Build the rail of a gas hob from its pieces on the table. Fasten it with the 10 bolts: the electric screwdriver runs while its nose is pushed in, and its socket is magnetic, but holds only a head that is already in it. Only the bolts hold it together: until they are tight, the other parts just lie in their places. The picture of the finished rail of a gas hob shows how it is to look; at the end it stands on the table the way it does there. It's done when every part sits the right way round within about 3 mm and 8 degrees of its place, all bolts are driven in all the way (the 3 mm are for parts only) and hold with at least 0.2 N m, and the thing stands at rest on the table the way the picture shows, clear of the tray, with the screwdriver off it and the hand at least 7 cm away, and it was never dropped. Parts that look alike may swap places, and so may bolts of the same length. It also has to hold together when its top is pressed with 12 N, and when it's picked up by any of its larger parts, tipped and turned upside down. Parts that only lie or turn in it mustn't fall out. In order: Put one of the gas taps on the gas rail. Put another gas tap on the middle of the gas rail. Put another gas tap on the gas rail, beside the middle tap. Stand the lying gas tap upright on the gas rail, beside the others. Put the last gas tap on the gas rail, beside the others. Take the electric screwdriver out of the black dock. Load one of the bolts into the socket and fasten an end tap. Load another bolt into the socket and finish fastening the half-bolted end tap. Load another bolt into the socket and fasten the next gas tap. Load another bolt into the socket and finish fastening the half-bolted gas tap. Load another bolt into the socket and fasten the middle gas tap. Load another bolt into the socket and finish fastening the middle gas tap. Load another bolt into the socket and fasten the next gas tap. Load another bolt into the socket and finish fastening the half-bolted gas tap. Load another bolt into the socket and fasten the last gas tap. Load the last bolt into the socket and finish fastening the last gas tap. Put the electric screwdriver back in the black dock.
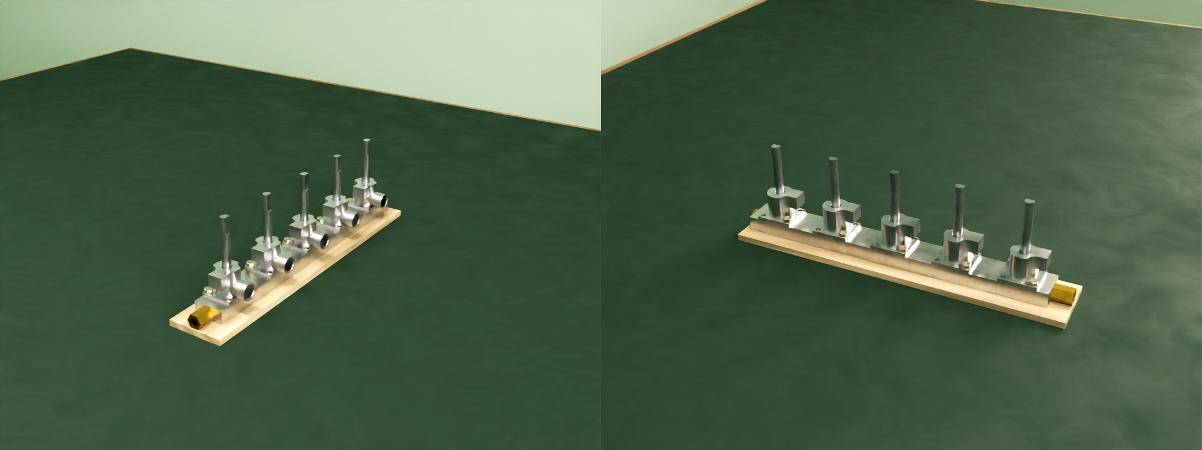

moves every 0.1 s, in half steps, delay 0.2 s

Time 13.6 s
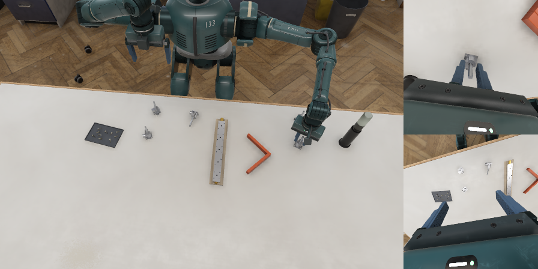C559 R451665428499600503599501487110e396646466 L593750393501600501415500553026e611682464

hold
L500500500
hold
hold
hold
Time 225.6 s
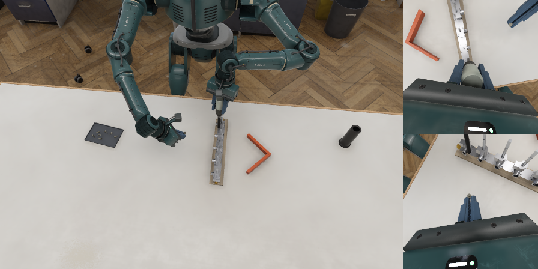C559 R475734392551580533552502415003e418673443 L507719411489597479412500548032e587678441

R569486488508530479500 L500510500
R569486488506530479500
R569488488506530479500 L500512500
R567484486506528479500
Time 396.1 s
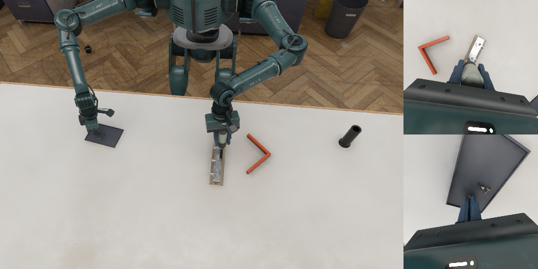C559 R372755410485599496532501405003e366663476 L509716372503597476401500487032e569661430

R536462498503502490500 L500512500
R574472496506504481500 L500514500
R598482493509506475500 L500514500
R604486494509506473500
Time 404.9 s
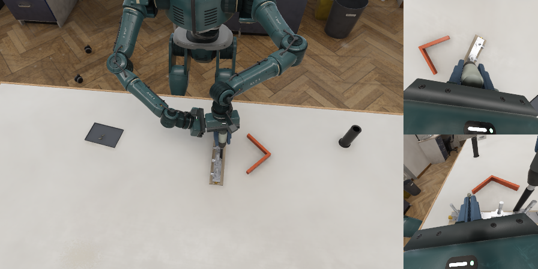C559 R511731401593536507508501400003e411695451 L509714372503597476401500487032e569661430

R496490500 L498430502
R488480499 L493420511
R464482500 L478424535
R442492501 L465442560
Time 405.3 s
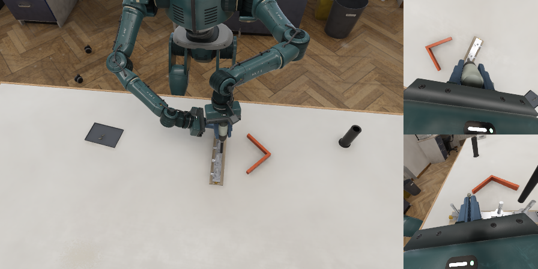C559 R510730401593536507508501400003e410693452 L509701373503597476401500487032e569655430

R436498499 L458460573e494474503
R440500501e459494513 L455470580
R454498499 L455476578
R470498499 L458478571
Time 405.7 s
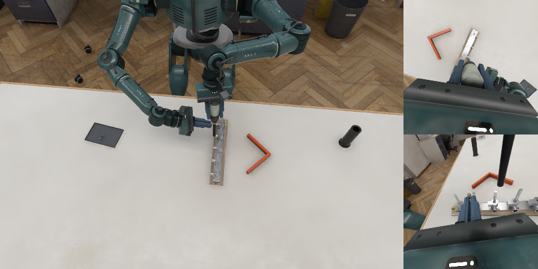C559 R498728400593536507507501400003e402692454 L501690386503597476401500487032e568649431

R486500500 L470492552
L483504528
L493506511
hold
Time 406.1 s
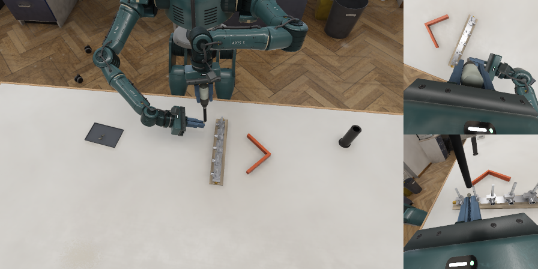C559 R493728400593536507508501400003e397691455 L493687399504597476401500487032e565646430

hold
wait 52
L500504500
L500510500
L500512498
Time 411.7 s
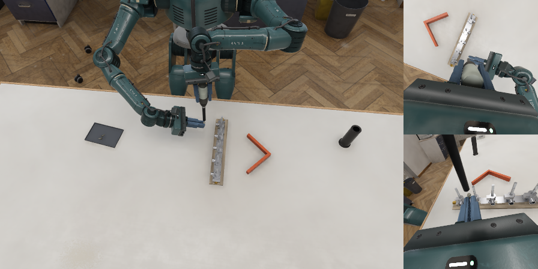C559 R493728400593536507508501400003e397691455 L493688400503597476401500487032e564646430

L500510498
L500508500
L500506502
L498504502500510500500
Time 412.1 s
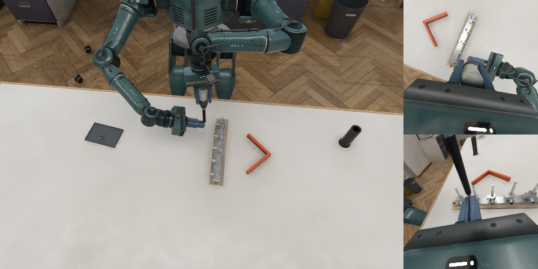C559 R493728400593536507508501400003e397691455 L493690399504597476401500487032e565648430

L498502500500524500500
L498500500500534500500e515500504
L498500500500536500500
L498500500500536500500
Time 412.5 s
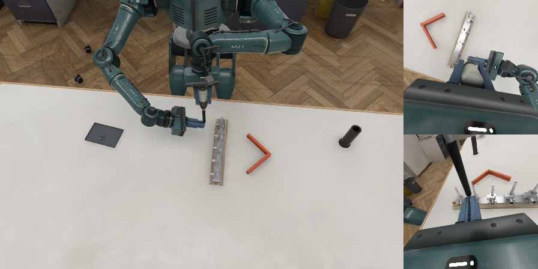C559 R493728400593536507508501400003e397691455 L492691400501597476400500496032e566649430

L498502500500536500500
L498502500500536500500
L498500500500536500500
L496500500500536500500
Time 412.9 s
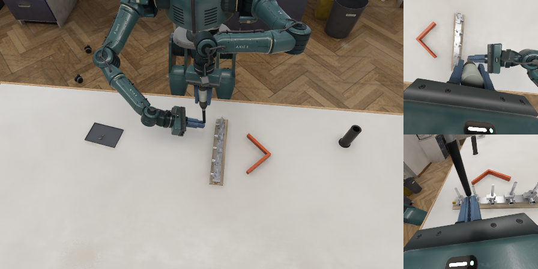C559 R493728400593537507508501400003e397691455 L492691400494597476403500523032e569649431

L496502502500536500500
L498502502500538500500
L498500502500536500500e510502503
L498500502500536500500
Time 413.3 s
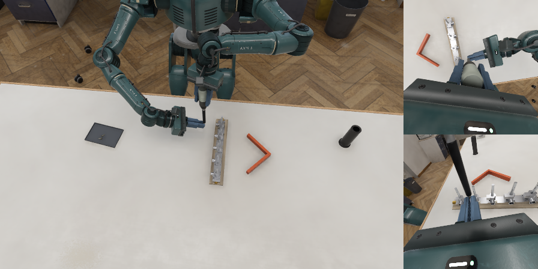C559 R493728400593537507508501400003e397691455 L492691401488597479413500549032e571651431

L496500502500536500500
L498500502500536500500
L498498502500536500500
L498498500500526500500
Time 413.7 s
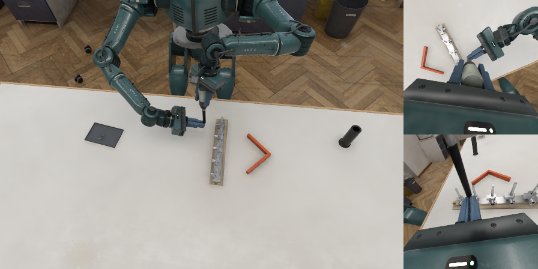C559 R493728400593536507508501400002e398691455 L492691401483597483430500571032e573652432

L500496500
hold
hold
L500496500500500500500
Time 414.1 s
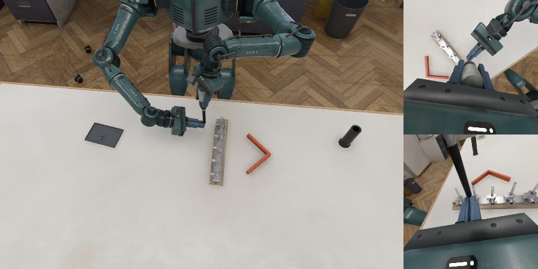C559 R493728400593536507507501400003e398691455 L492691402480597487445500583032e573653432

hold
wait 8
R500502502500500500515
R500502502500500500507
R500500500
